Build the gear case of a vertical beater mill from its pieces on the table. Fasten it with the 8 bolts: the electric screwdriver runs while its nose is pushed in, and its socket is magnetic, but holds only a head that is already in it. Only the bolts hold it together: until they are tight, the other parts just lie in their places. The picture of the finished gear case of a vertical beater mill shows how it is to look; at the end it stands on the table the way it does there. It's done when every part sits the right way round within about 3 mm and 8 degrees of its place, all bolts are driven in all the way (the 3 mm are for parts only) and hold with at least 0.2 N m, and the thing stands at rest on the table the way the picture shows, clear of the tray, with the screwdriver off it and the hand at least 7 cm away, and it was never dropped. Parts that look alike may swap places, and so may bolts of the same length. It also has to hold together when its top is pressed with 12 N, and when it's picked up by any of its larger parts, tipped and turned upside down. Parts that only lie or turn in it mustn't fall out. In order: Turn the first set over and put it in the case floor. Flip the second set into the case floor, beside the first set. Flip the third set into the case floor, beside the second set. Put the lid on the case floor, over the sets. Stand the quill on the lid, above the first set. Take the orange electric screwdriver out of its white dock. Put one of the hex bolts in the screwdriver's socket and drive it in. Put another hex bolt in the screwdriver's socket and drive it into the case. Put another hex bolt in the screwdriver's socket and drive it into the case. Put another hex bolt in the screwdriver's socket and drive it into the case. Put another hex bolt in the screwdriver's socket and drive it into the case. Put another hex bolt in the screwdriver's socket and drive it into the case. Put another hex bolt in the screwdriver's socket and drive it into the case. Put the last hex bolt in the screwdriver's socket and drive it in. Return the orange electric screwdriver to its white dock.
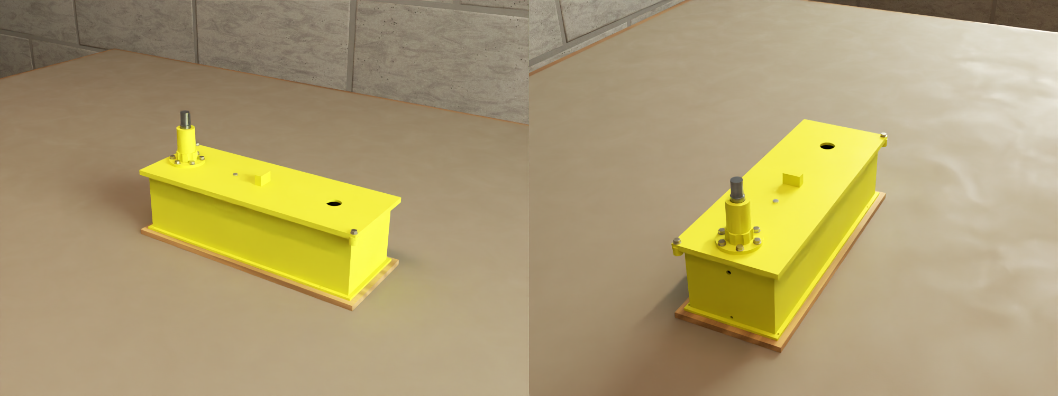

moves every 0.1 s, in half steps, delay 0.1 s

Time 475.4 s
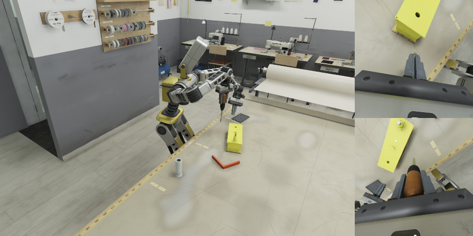C529 R579667611500600500412500452033e526634566 L611717662477577440403474504002e604661764

L432480411458516498500e510538466
L431486413456516497500
L430490414456514494500
L428494416456512494500
L432494417456508494500
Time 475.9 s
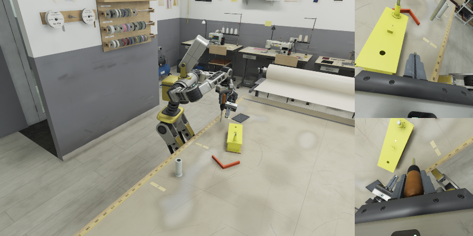C529 R578667611500600500412500452033e526633566 L593711639468549419405484528002e607673754

L440502421460506493500
L451506429467506494500
L464506442477504495500
L475504457486500498500
L486502474
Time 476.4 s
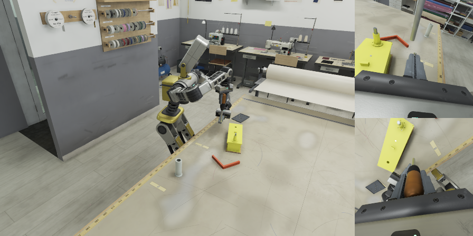C529 R579667611500600500412500452033e526633566 L578711619464523410407499537002e603693740

L495502487
hold
hold
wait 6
L499500499
hold
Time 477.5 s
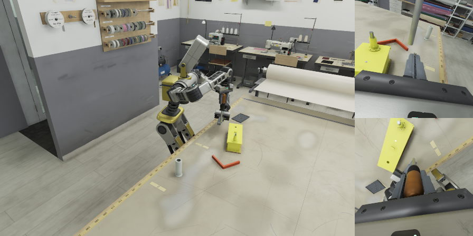C529 R579667611500600500412500452033e526633566 L576711615465521409407501536002e603694737

hold
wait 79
R499498501
R497500506
R493504510
R491506516
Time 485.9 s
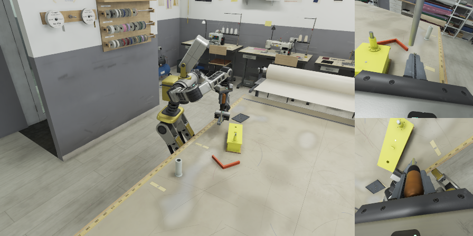C529 R578667612500600500412500452033e526632566 L576711615465521409407501536002e603694736

R491506516
R493508513
R495508509500508500500
R499506504500530500500
R499502501500558500500
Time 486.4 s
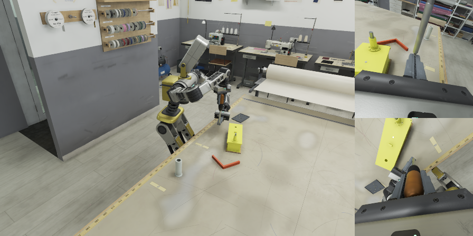C529 R576670615500600500408500461033e526633566 L576711615465521409407501536002e603694736

R499500501500584500500
R499498501500602500500e487482505
R499498501501610499500
R499498501501610499500 L501498501
R500498500501610499500e489478506
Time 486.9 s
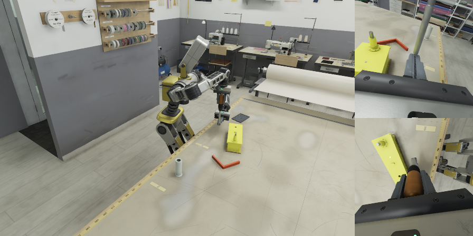C529 R576670616501600500413500549033e524629567 L576711615464521409407501536002e603694737

R500500500500610500500
R499500501500610500500
R499500501500606500500e489478509
R499500501501596499500
R500498500500560500500
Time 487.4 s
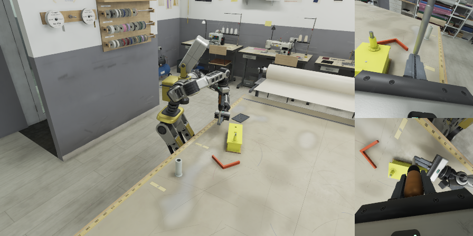C529 R576670616501600500492500600033e521623569 L576711615464521409407501536002e603694737

R500498500501494501500
R500500500501438501500
R500500500500406500500e507516493
R500500500500394500500
R499500499501390501500
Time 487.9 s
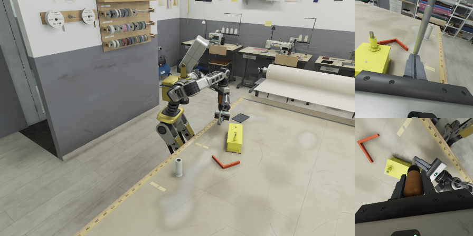C529 R576670616501600500452501588033e522625568 L576711615465521409407501536002e603694737

R499500499500390503500e510520493
R500500500499390501500
R499500501499388501500
R500500500500388503500e511518497
R501500499500398503500
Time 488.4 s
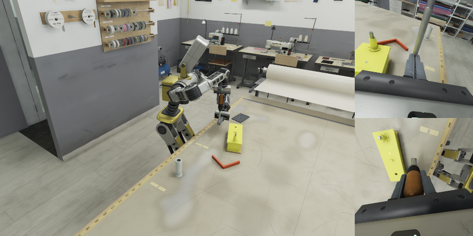C529 R576671615500600500400500504033e525631566 L576711615465521409407501536001e603694737

R500498500501418501500
R500498500501444501500
R500498500500474500500
hold
hold
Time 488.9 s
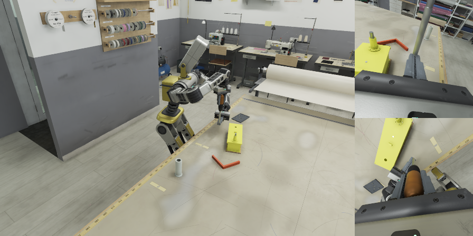C529 R576671615500600500412500452033e527634566 L576711615465521409407501536002e603694737

hold
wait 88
L500502500500500500514
L501502501500500500506
R500496500 L504500507500500500505
R500492497 L510498518501500499500
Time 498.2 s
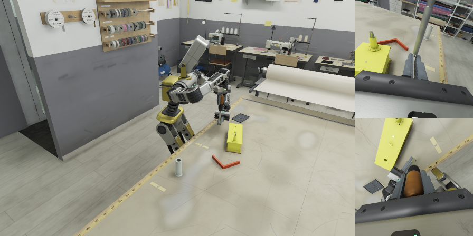C529 R576671615500600500412500452033e527634566 L577711615465521409407501536007e603694737

R502490486499498499500 L518498533503502494500
R506492467 L528496549505504489500
R513500446497500494500e474508487 L540496562512504481500e513450553
R516512425497502492500 L552498573519506471500
R520520412497500492500 L559502580522510465500
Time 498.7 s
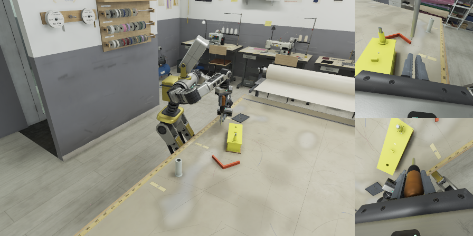C529 R578670606503600498413502452033e524635564 L584711627465531411408509539008e604689746

R523526409496500493500 L559508583524512462500
R519530419494500492500 L561510585526514461500
R511532436494500492500 L562510583527516462500
R504534457494500492500 L560512582529518464500
R499534480497500492500 L559518583529520464500
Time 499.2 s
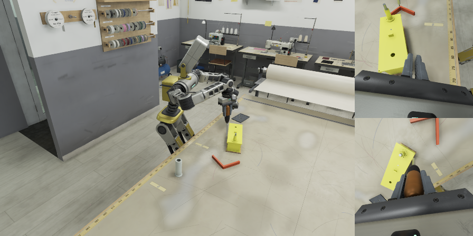C529 R583678585510599494413506452033e515643559 L600713650472561426420528554008e604674761

R494530495497500494500 L559526586529522467500e494468524
R494520500498500496500e484504496 L562530586530524468500
R497512500 L565532586530524468500
R499502501 L563534584530526471500
L563536584532526472500
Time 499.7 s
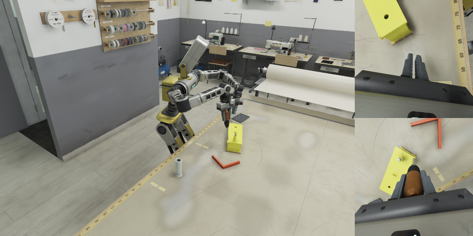C529 R582685583515599493413509451033e510646557 L618721676482587454446530579008e602666768

L562538583530528474500
L562538583532528475500e500488500
L562536586533528476500
L559538583533528479500
L552540576531526485500
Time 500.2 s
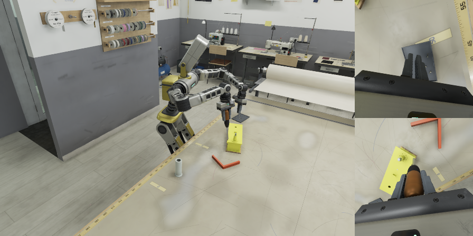C529 R582685584514599493413509451033e510645557 L635731699495599485474513596008e602664768

L541538561525520488500
L528536543517514491500
L518530525510508495500
L507522510
L501512501501500499500
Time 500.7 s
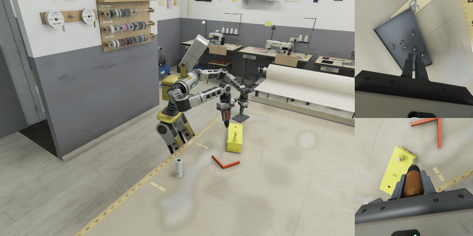C529 R582685584514599493413509451033e510645557 L642740709500600500486500599008e602666767

L500504500
hold
hold
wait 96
R500500500 L500504500
R501502499 L499508499
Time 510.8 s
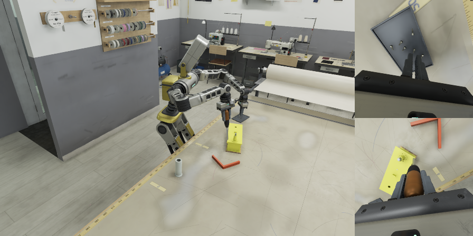C529 R582685584514599493413509451033e510645557 L642741709501600500486500599008e603666766

R501504499 L499514499
R500506500 L499518499500502500500
R500508500499500499500 L499518499
R500506500 L500514500
R500504500 L500510500
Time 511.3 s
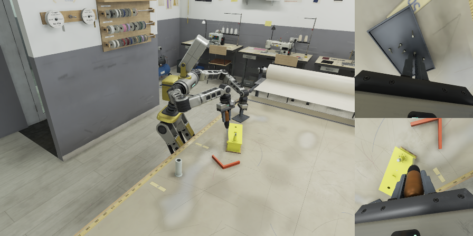C529 R582687583515599492413509451033e510645557 L642744709500600500487500599008e603668766

R497502500 L500508500
R496502502 L501506499500500500503
R496502502 L501502499500500500503
R500502500502500504500 L501502499500500500490
R504500498503500506500
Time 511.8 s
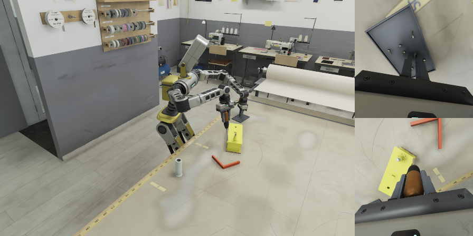C529 R582687584515599492413510451033e510646557 L642746708500600500487500599002e603668765

R508498497503500508500 L501502501
R514496494506500511500
R520496491506500514500
R520498491506500514500
R517500491507500513500
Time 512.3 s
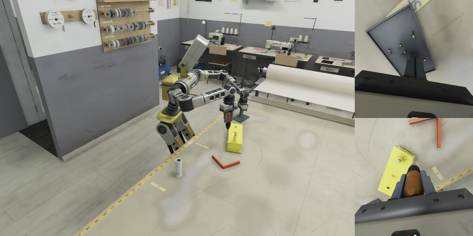C529 R586687582505600497413503452033e517645558 L642746708500600500487500599002e603668765

R513500493505500510500
R508500497503500506500
R504498498
hold
hold
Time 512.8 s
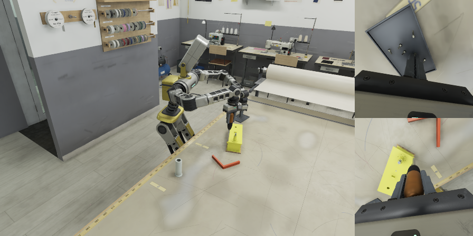C529 R588687581500600500413500452033e520645560 L642746708500600500487500599002e603668765

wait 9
R500500500 L500496500
R500502500 L498488496
R500506500 L491474483494494503500
R500508500 L479462469487488505500
R501512499 L465454453480484509500
R501514499 L453452433472478515500
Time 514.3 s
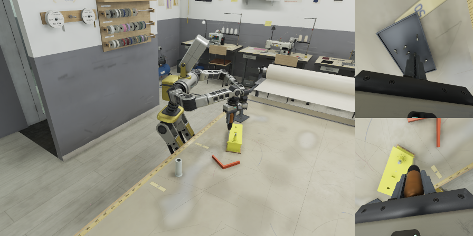C529 R588688581500600500412500452033e520645559 L640741705499600496482504598002e603667766

L442454421468474519500
R503512500 L437456416468472522500
L438456414470472524500
R501512499 L439454413468472525500e501500496
L439452413468474528500
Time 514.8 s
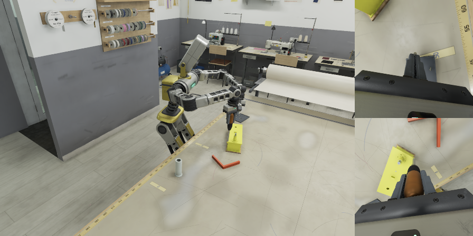C529 R588689581499600500413499452033e521645560 L625728684487594467458525587002e602667767

L439452413470474529500
R501512499 L437458416471476531500
L437460418470476532500
L435470417471478533500
L435478411471480533500e509528470
